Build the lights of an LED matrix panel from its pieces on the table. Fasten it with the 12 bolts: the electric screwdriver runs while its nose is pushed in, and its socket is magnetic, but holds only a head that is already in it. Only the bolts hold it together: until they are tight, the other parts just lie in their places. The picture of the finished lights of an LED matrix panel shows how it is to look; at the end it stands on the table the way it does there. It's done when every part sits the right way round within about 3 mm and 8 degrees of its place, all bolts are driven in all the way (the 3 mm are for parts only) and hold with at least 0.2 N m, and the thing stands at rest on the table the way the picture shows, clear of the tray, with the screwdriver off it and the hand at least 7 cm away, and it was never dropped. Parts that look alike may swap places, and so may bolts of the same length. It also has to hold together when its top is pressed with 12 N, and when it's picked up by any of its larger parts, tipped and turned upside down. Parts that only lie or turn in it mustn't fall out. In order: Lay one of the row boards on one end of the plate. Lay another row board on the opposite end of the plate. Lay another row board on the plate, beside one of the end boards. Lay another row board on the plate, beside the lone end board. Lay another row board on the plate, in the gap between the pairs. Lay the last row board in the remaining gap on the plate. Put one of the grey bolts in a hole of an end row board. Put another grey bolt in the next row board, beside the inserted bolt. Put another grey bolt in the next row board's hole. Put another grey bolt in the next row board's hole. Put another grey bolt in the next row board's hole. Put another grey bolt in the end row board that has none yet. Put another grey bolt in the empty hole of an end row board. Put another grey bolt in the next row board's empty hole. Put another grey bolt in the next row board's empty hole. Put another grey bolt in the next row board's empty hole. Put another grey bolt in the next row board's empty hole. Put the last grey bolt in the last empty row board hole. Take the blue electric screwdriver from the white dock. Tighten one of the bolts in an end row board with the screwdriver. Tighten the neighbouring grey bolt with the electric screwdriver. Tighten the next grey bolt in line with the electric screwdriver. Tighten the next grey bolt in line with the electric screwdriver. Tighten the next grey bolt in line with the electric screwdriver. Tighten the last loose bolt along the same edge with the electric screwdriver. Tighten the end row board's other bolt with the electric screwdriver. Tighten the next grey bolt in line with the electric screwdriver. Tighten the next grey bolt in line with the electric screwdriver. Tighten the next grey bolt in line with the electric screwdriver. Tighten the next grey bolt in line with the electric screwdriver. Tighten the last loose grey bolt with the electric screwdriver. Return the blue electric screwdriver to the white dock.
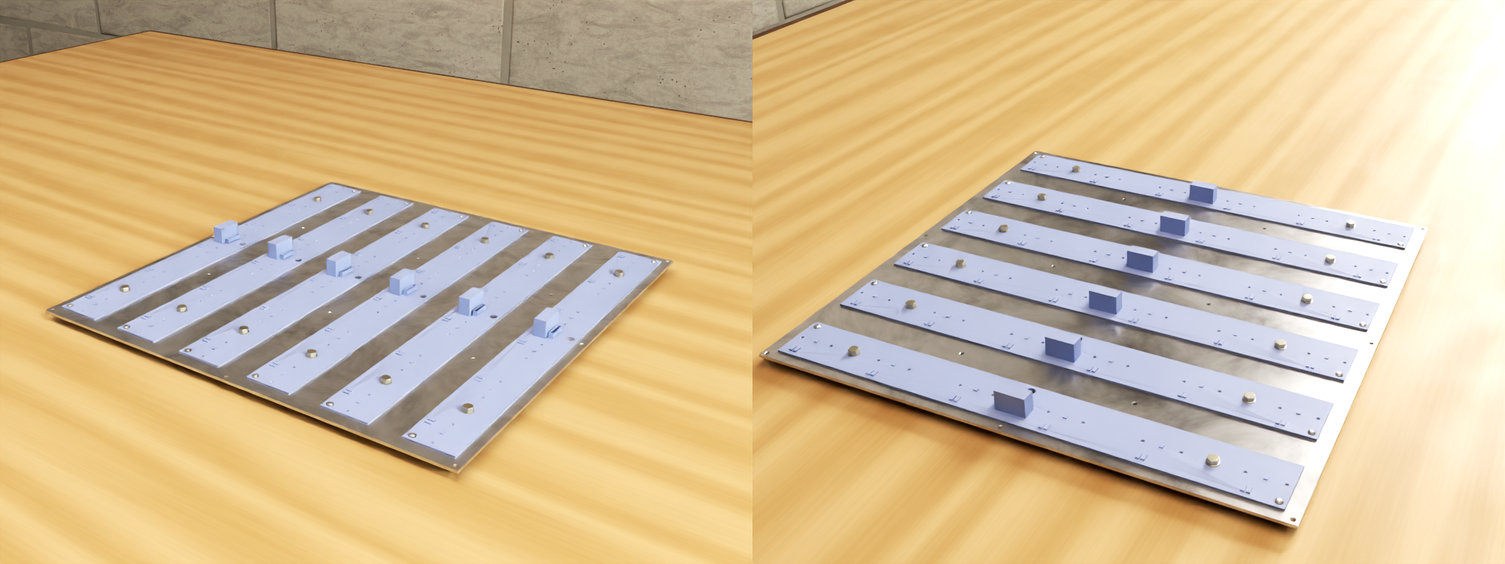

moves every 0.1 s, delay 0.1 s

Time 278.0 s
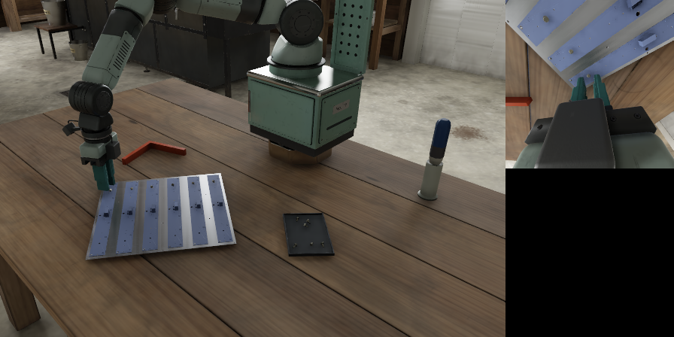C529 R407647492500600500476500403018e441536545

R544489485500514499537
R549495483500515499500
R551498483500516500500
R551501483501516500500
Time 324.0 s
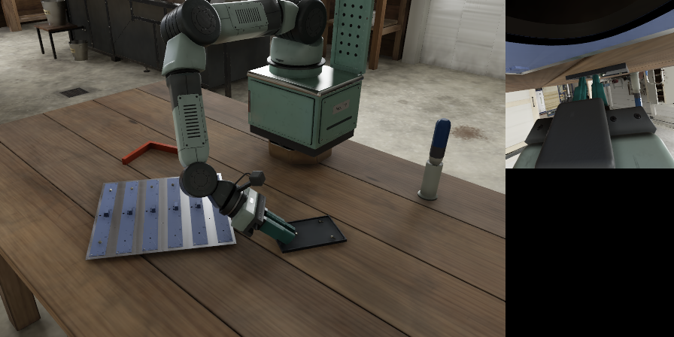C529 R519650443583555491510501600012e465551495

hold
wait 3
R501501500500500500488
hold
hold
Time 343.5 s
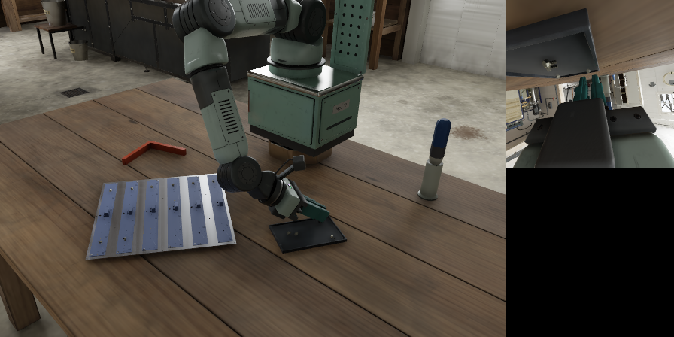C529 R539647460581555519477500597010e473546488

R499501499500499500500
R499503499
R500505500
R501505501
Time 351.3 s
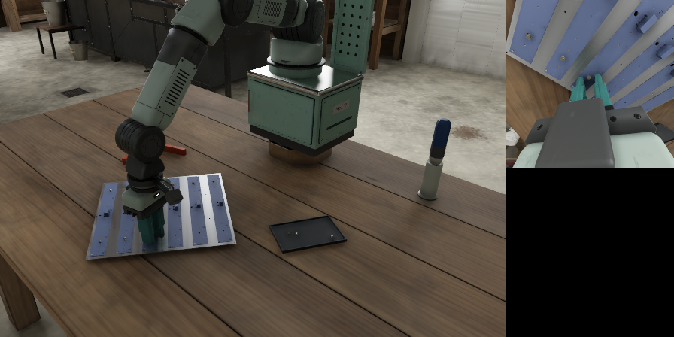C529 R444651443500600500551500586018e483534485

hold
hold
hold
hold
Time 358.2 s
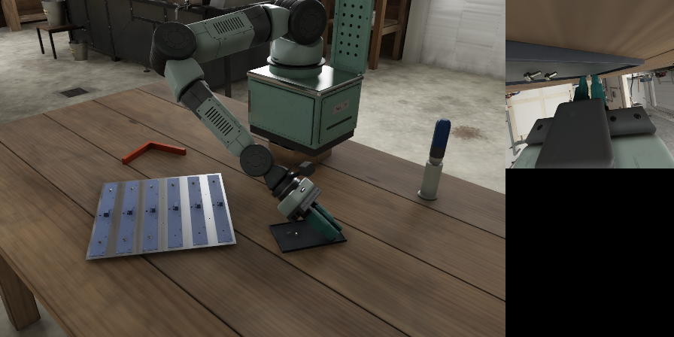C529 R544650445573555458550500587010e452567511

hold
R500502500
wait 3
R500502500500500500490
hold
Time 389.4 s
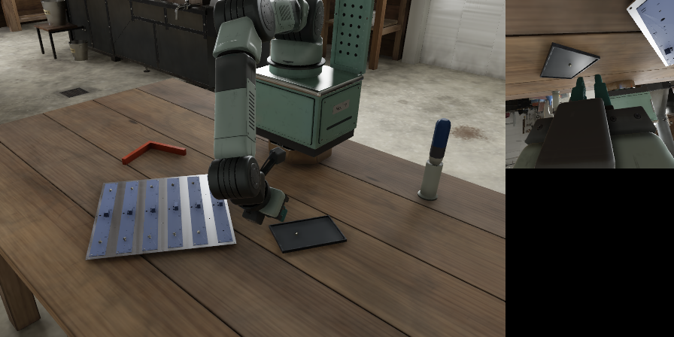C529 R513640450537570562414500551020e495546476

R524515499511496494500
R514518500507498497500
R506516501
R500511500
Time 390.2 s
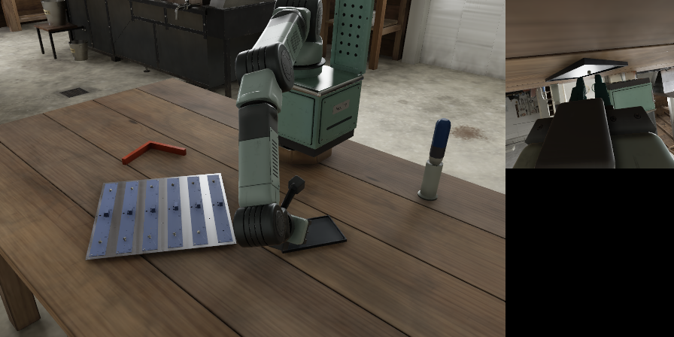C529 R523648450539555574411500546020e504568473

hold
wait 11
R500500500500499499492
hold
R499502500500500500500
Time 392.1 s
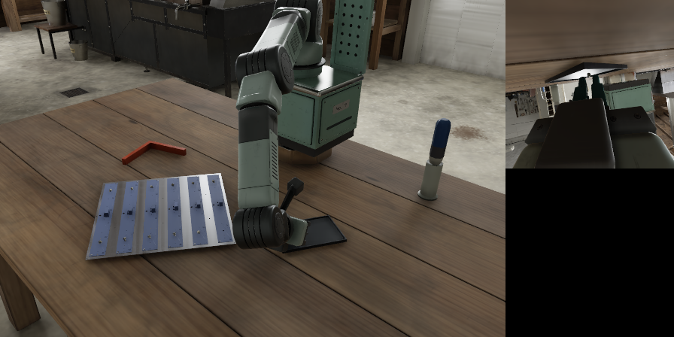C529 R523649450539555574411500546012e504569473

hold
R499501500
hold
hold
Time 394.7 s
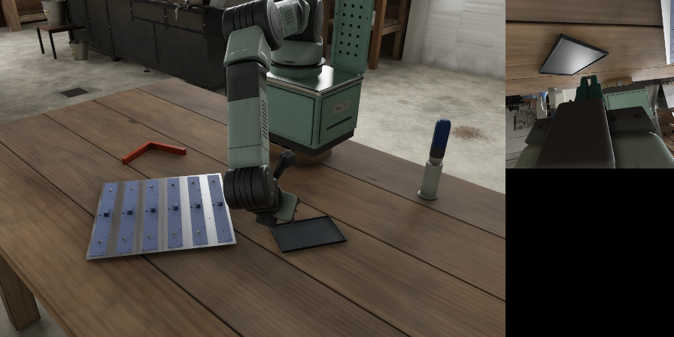C529 R515640451533570563411501546006e498547475

R472501502483500509500
R474501503483500509500
R474502502483500509500
R474501501483500509500
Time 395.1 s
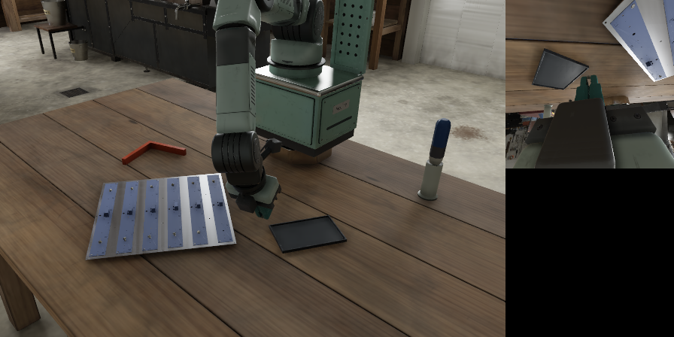C529 R502641452521589540411500546006e493526482

R474501500484500508500
R474502499484500508500
R475504500484500508500
R475505500484500509500
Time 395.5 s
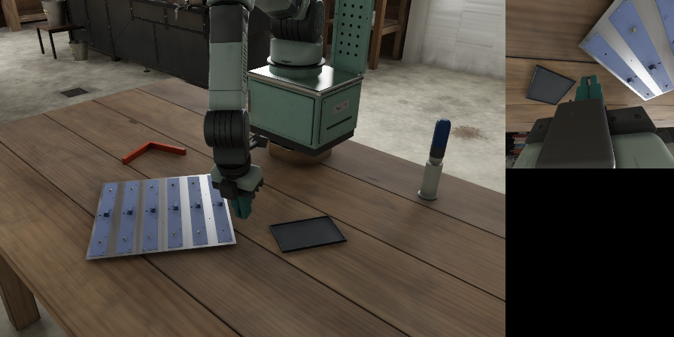C529 R492641452510598519411500546006e491518487

R478508500486500508500
R484513501489500505500
R491514501494500503500
R496512500
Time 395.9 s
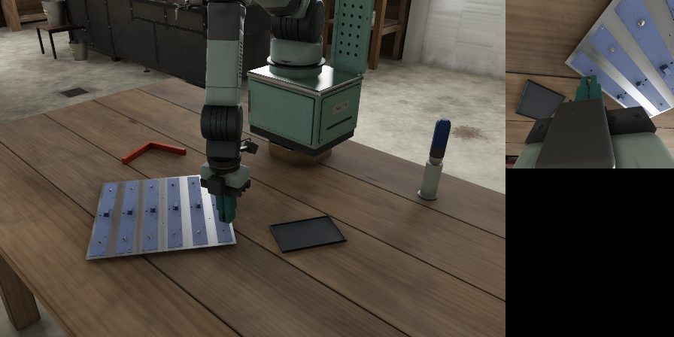C529 R483646453501600501411500546006e491514489

R499508499
R500504500
R500501500499500500500
hold
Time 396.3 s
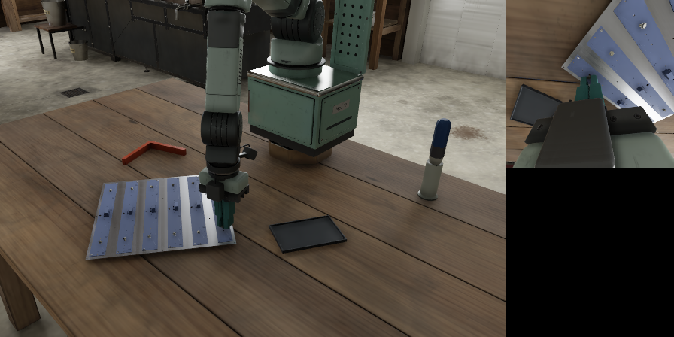C529 R483649453500600500411500546006e491517488

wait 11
R500501501
R500502501
R500503501
R500504501
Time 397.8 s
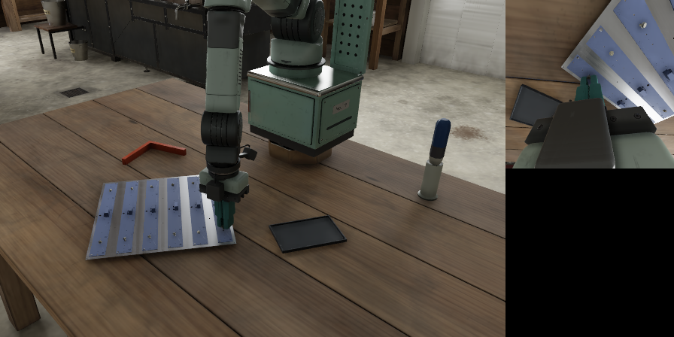C529 R483649453500600500411500546006e490517488

R500503500
R500502500
hold
hold
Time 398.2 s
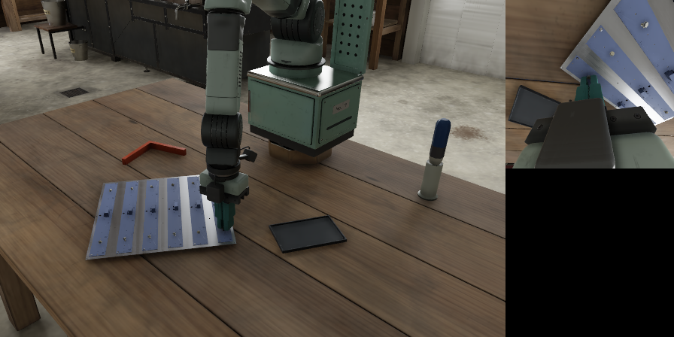C529 R483650453500600499411500546006e490518488

hold
hold
hold
R500500501501500500514
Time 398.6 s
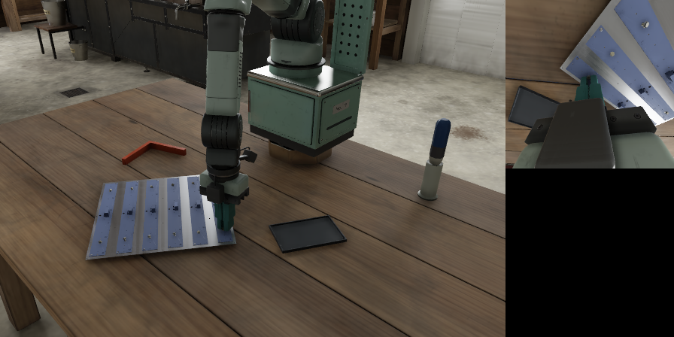C529 R483651453500600499411500546006e490518488

R500500501501500500512
hold
hold
hold
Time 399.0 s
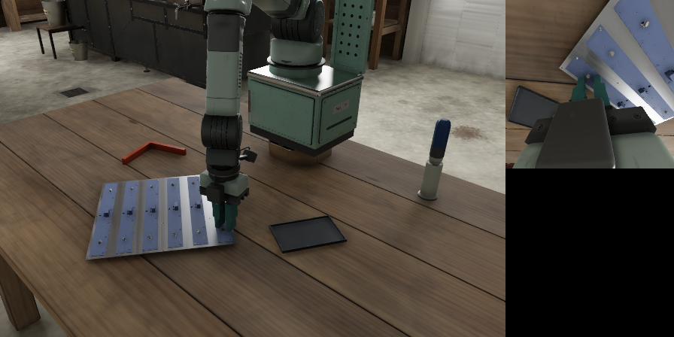C529 R483651453500600500411500546018e490518487

hold
hold
hold
hold
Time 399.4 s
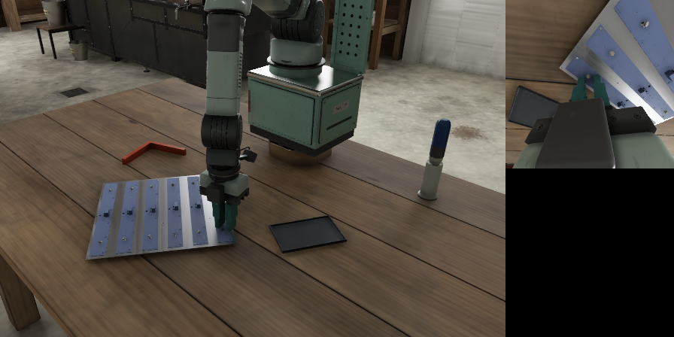C529 R483651453500600500411500546018e490518487

hold
hold
hold
hold
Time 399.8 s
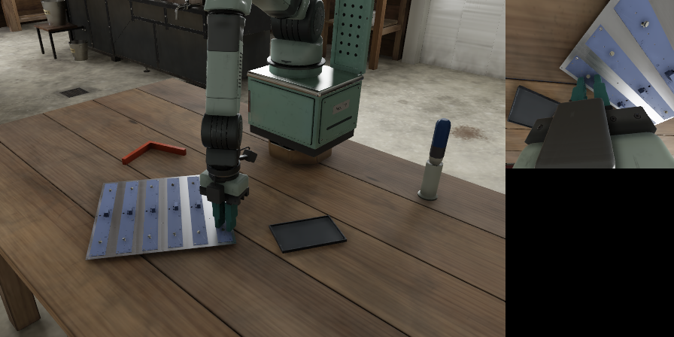C529 R483651453500600500411500546018e490518487

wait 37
R500496500
R500490500
R500479499
R501466499
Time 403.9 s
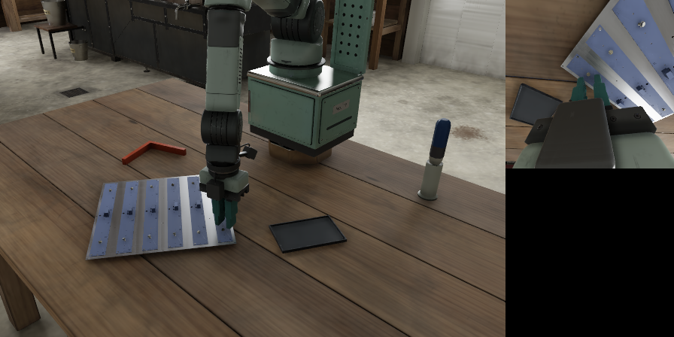C529 R483647453500600500411500546018e491516488

R501456500
R500451499e502466525
R500450499
R500449499
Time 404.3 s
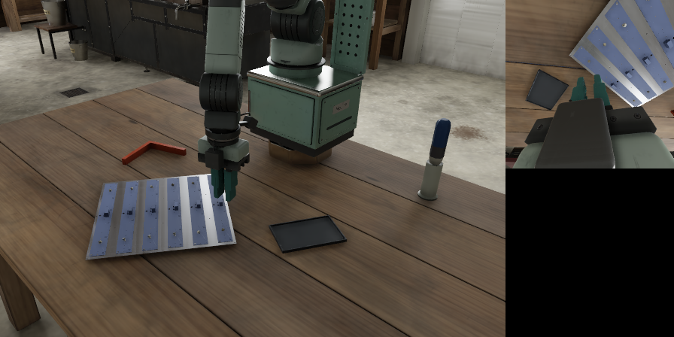C529 R483625453500600500411500546018e493500500

R500448500
R500446500
R504449501500499500500
R510451503500498500540
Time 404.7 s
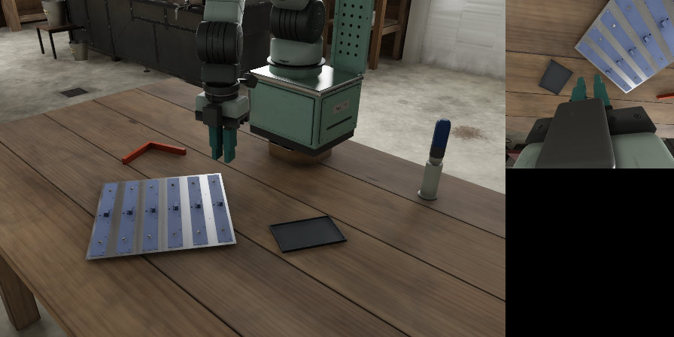C529 R484602453500600500411500546018e498487511

R522462508500495500540
R536480512500491500540
R547491515500488500534
R550497516501488500500
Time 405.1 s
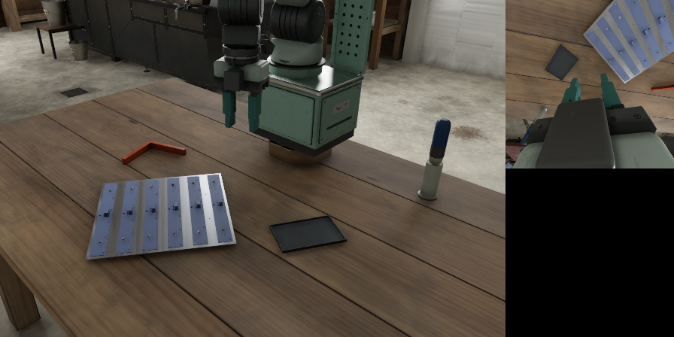C529 R495591457500600499407500537048e504481518

R550499516501488499500
R550501515500488499500
R549502514500489500500
R550501513500488500500
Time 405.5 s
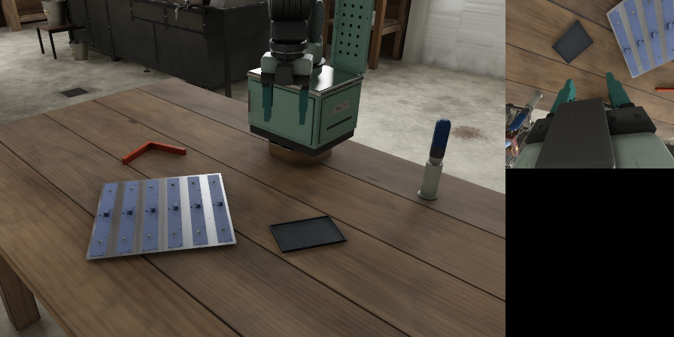C529 R520591464500600499402500517060e515476523

R550500513500488500500
R550500514500488500500
R551500515501488499500
R549499514501488499500
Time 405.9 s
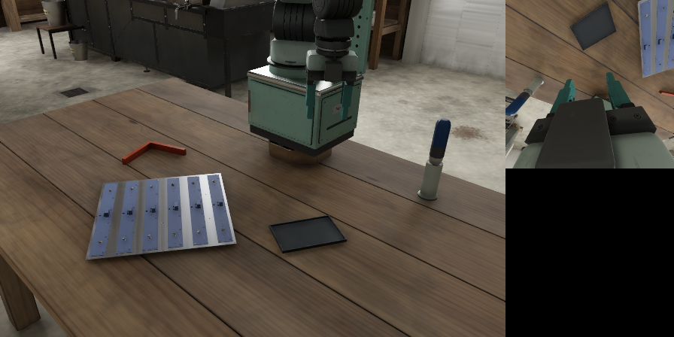C529 R539591469499600499400499501060e521474524

R549498515500489500500
R551498516500488500500
R551498516500488499500
R548499515500488499500
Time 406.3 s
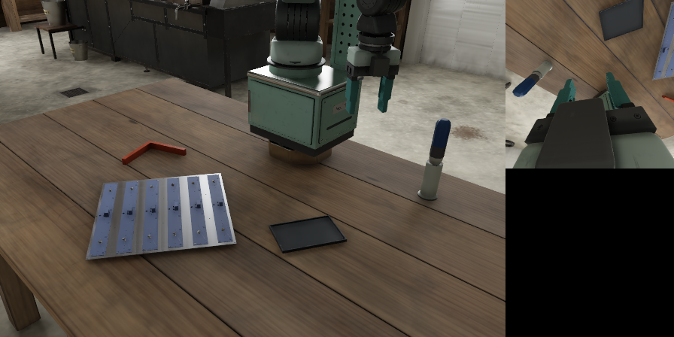C529 R561590476500600500401500483060e528474525

R549501515500488500500
R551502516500488500500
R550501516500488500500
R549501516500488499500
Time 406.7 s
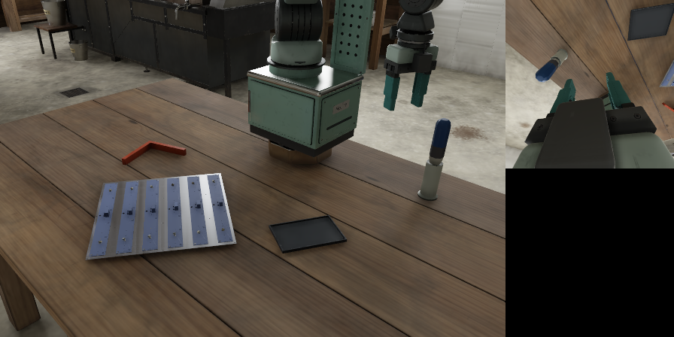C529 R583591483500600500406500466060e536476522

R549502515500489499500
R549503513500489500500
R541507511500490500500
R528513508500493499500e516513485
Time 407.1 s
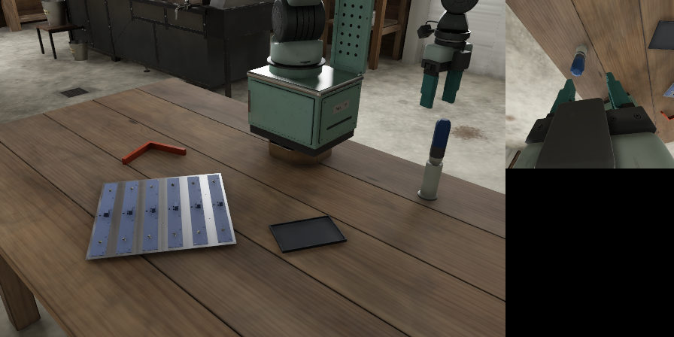C529 R604592489500600500413499450060e547480517

R515515504
R506512501
R501507499500500500500
hold
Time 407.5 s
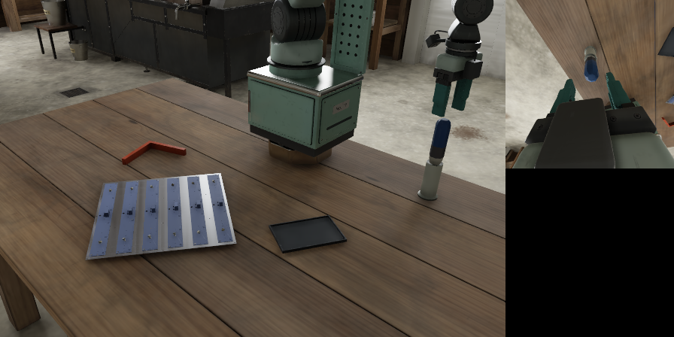C529 R610597490500600500416500446060e552485512

R500501500
hold
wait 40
R499502500500499500500
R498506500500497500500
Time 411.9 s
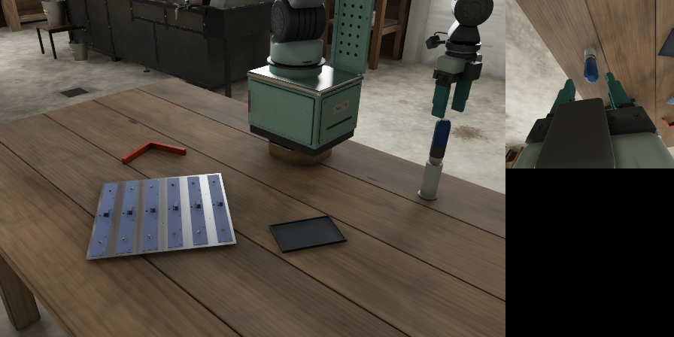C529 R610598490500600500416500446060e552485512

R497514500500495500484
R498525499500495500500
R499531500
R499531500
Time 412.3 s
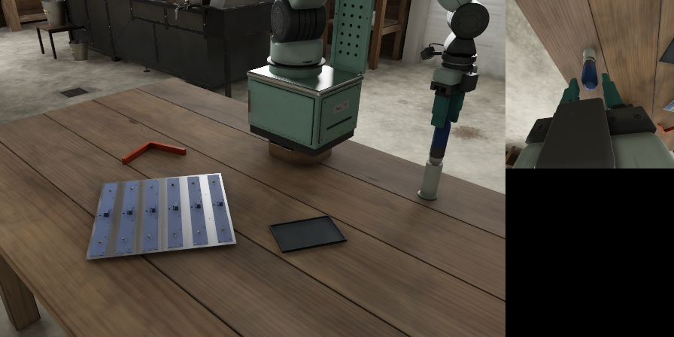C529 R609608490500600500419500441044e556489507

R500527500
R500522499
R500518500
R500514500
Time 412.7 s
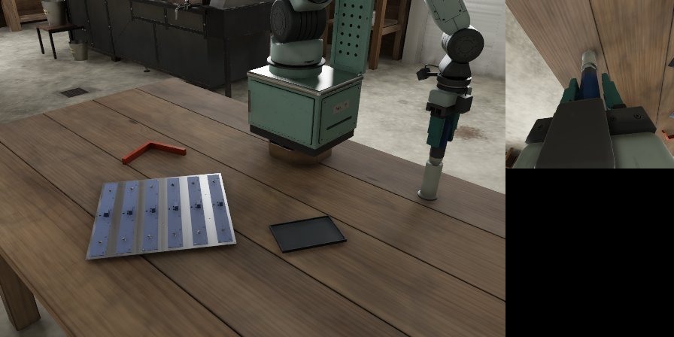C529 R609617490500600500419500441044e560493504

R500509501
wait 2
R500500499
hold
R500500500500500500460
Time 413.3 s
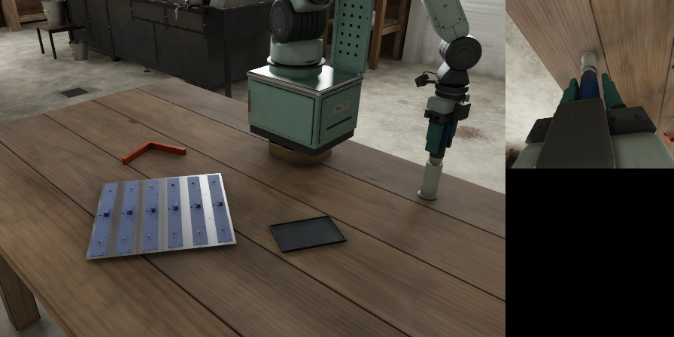C529 R609620490500600500419500441044e562496503

R500500500500500500460
R500500500500500500460
hold
hold
hold
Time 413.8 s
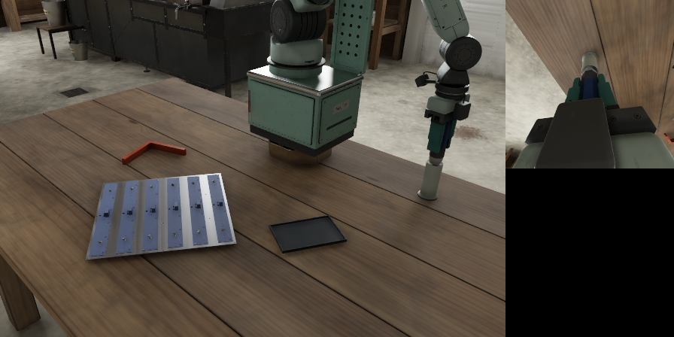C529 R609620490500600500419500441031e562496503

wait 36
R500498500
R500492500
R500483500
R501472500
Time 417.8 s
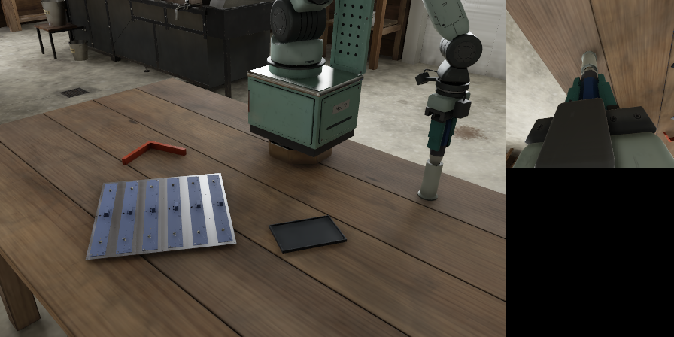C529 R609618490500600500419500441031e562495503

R501465501
R501463500
R501462500
R500463500
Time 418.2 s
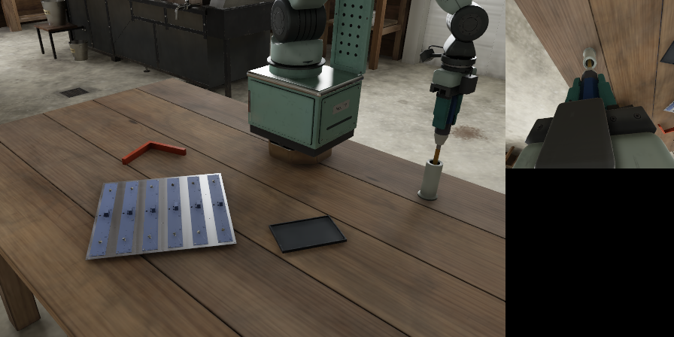C529 R609603490500600500419500441031e555488509

R499464501
R496465501
R489469500501501499500
R477477499502502499500
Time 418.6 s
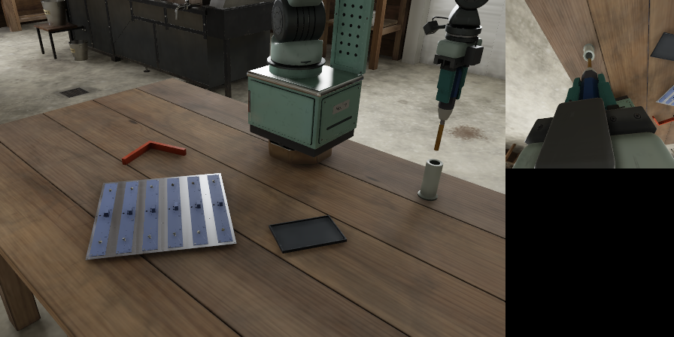C529 R607586491501600500419501442031e546479518

R465486499502503498500
R455493500502504498500
R450498501502505498500
R446501502502505497500
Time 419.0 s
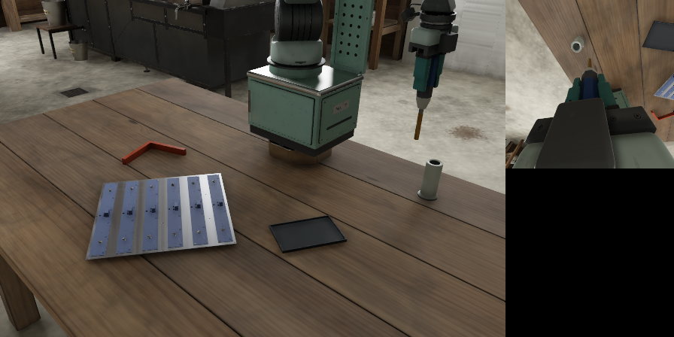C529 R591583491504600503416505445031e538475525

R446503503502505497500
R447505503502505498500
R447506504502505498500
R446506504502505498500
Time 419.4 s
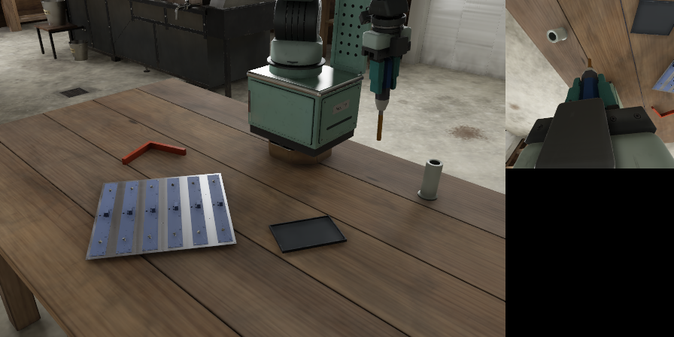C529 R568585492509600505413510452031e529470536

R446506504502505498500
R446506504502505497500
R446506504502505497500
R446506503502505498500
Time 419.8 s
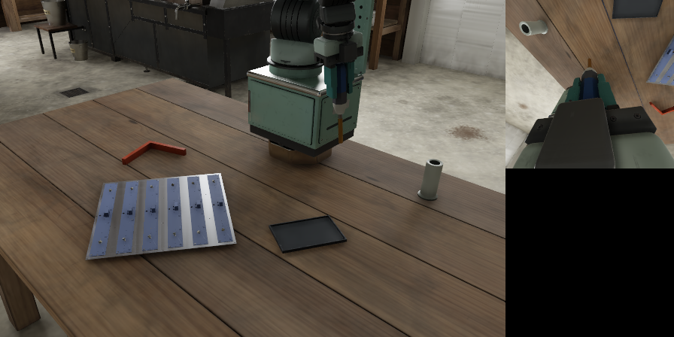C529 R542588494514599507410516460031e523469543

R446505503502504498500
R447504504502504497500
R447503504502505497500
R446504504502505497500
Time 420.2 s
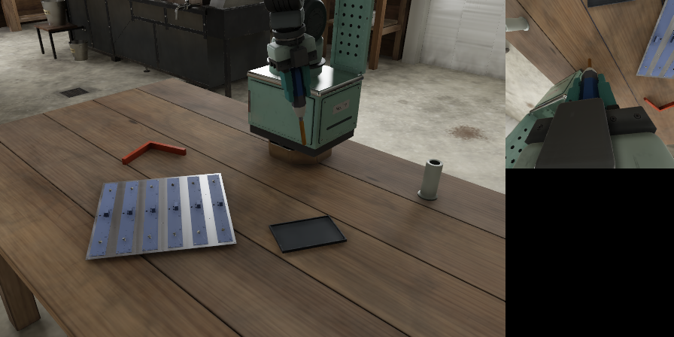C529 R518590496520598509408521468031e515470542

R447505504501505498500e470507496
R447506505501505498500
R449507504501505497500
R447510503502505497500
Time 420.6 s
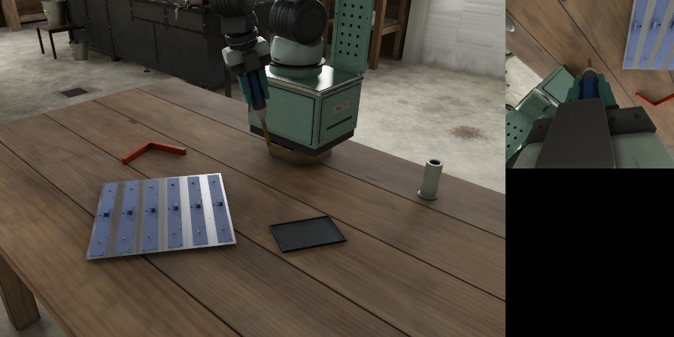C529 R498593498524597508407525474031e505472541

R447513502502505497500
R449515503501504497500
R452520504501504498500
R461527504501504498500
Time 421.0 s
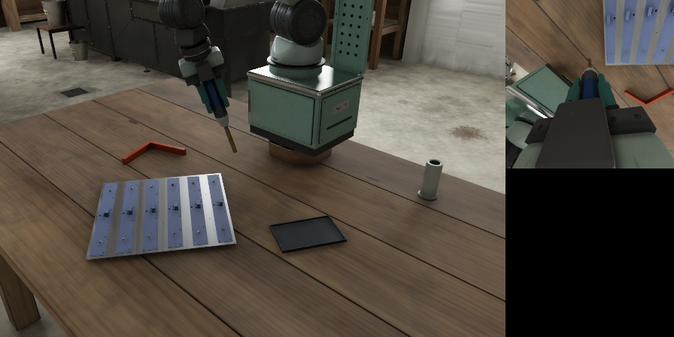C529 R475599500529595509407531481031e489479538

R472532504
R486534502500501500500
R496530501
R500520500
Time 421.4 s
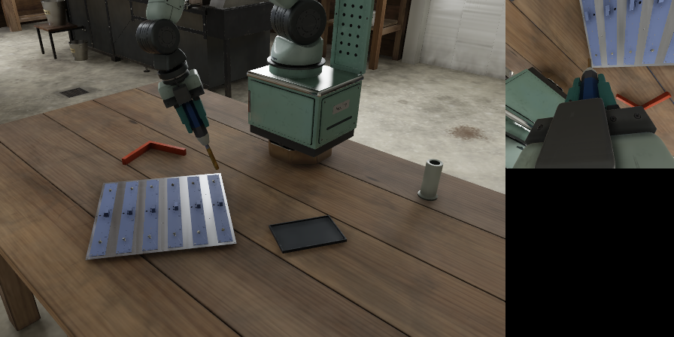C529 R465615501531595508407532485031e473491533

R501510499500500500500
R500503499
hold
R500499500
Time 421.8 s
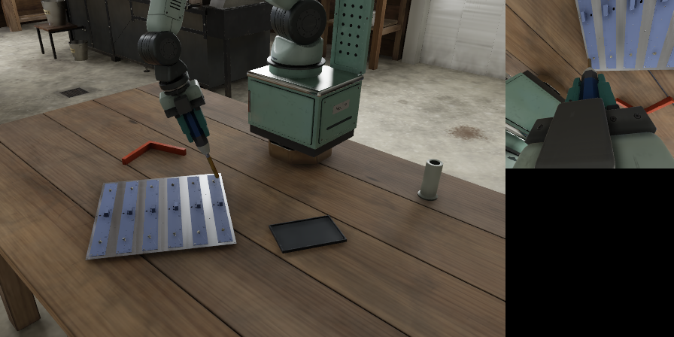C529 R465618501531595508407532485031e471493532

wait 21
R498500500
R494501499
R491503498
R493504498
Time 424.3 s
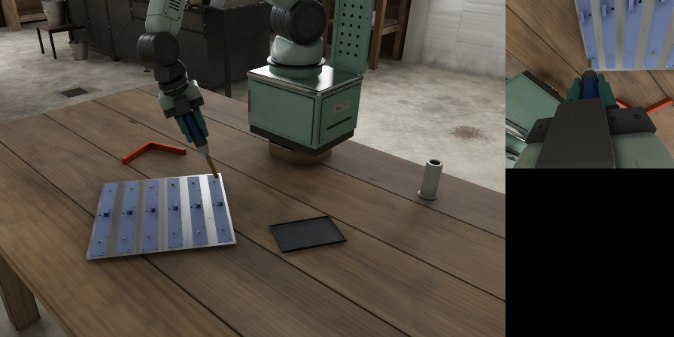C529 R464618501531595508407532484031e470493532

R496503499
hold
R500500500
R500500500
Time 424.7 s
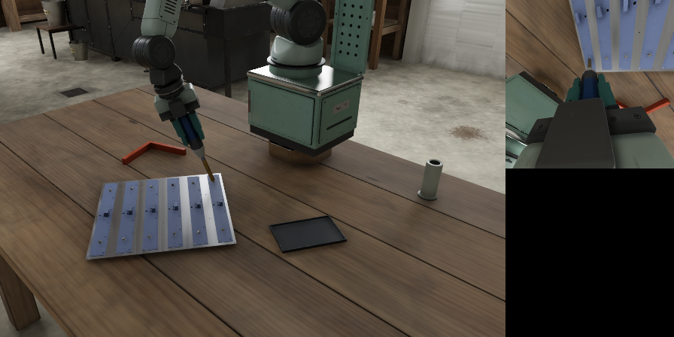C529 R462619500531595508407532485031e469495531

hold
hold
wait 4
R501500500
hold
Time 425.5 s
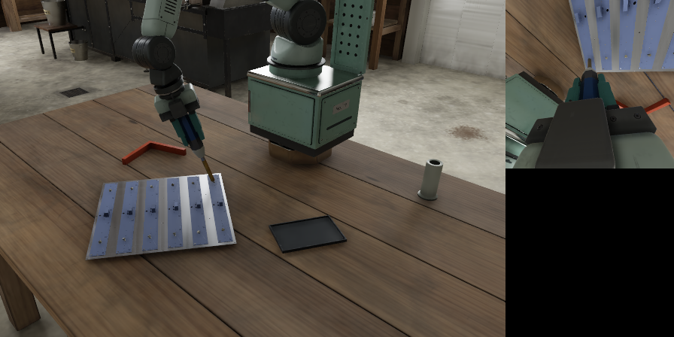C529 R462620500531595508407532485031e469495531

R500499500
hold
hold
hold
